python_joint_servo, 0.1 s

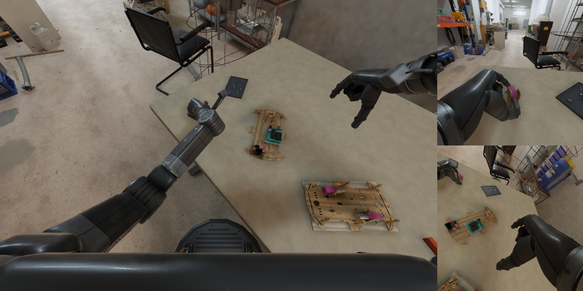R joints 56 81 -37 126 76 -75 33, 412 -331 257, 0 0 -100, 98 18 0, 63, tips 15 -6 124, 15 100 125, 6 43 74, -10 40 66, -21 39 59. L joints 35 -1 -39 73 -38 -70 116, 637 65 31, 65 -20 -73, -48 -86 -20, 38, tips 14 -11 125, 15 -82 125, 6 -45 63, -10 -43 56, -22 -42 51. Torso joints 272. Base. Head 0 55. Camera 91 -3 587, 53 0 -85, 0 -100 0
right.servo_j([0.985, 1.421, -0.647, 2.200, 1.320, -1.306, 0.571])
right.gripper.move(0.063)
right.move_thumb(0.015, -0.006, 0.124)
right.move_index(0.015, 0.100, 0.125)
right.move_middle(0.006, 0.043, 0.074)
right.move_ring(-0.010, 0.040, 0.066)
right.move_little(-0.021, 0.039, 0.059)
left.servo_j([0.603, -0.019, -0.686, 1.277, -0.655, -1.223, 2.025])
left.gripper.move(0.038)
left.move_thumb(0.014, -0.011, 0.125)
left.move_index(0.015, -0.082, 0.125)
left.move_middle(0.006, -0.045, 0.063)
left.move_ring(-0.010, -0.043, 0.056)
left.move_little(-0.022, -0.042, 0.051)
torso.move(0.272)
base.move(0.000, 0.000, 0.000)
head.move(0.001, 0.959)

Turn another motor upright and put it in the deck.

right.servo_j([0.988, 1.420, -0.645, 2.200, 1.323, -1.309, 0.570])
right.move_thumb(0.015, -0.007, 0.124)
right.move_middle(0.006, 0.043, 0.073)
left.servo_j([0.622, -0.012, -0.713, 1.258, -0.608, -1.262, 2.161])
left.gripper.move(0.023)
left.move_thumb(0.016, -0.029, 0.122)
left.move_index(0.016, -0.065, 0.124)
left.move_little(-0.021, -0.041, 0.051)
torso.move(0.271)
